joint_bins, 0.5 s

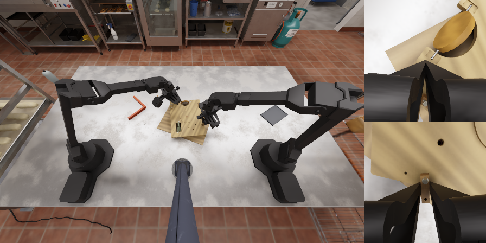R joints 61 14 107 2 59 -53, 244 -129 808, -2 2 -100, 92 39 -1, 8. L joints 51 31 82 0 48 -1, 403 39 809, 21 -27 -94, -79 -61 0, 0. Head 0 60. Camera -93 0 1412, 50 0 -87, 0 -100 0

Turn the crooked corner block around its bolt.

128 128 128 128 128 128 0 128 128 128 128 128 128 1 128 128
